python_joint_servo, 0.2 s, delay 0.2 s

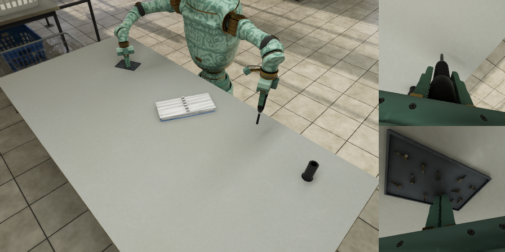R joints 67 66 -68 102 -116 76 125, 514 -316 18, 15 32 -94, -90 43 0, 2. L joints 113 72 -73 49 131 -145 -39, 451 677 257, 0 1 -100, -94 -35 0, 34. Torso joints 223. Base. Camera 1275 1115 965, -48 -53 -70, -73 68 -1
right.servo_j([1.175, 1.159, -1.185, 1.776, -2.023, 1.330, 2.179])
right.gripper.move(0.002)
left.servo_j([1.967, 1.265, -1.269, 0.852, 2.294, -2.523, -0.673])
left.gripper.move(0.034)
torso.move(0.223)
base.move(0.000, 0.000, 0.000)

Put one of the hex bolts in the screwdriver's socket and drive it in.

right.servo_j([1.186, 1.165, -1.182, 1.788, -2.022, 1.346, 2.176])
right.gripper.move(0.000)
left.servo_j([1.970, 1.265, -1.270, 0.853, 2.297, -2.528, -0.669])
left.gripper.move(0.024)
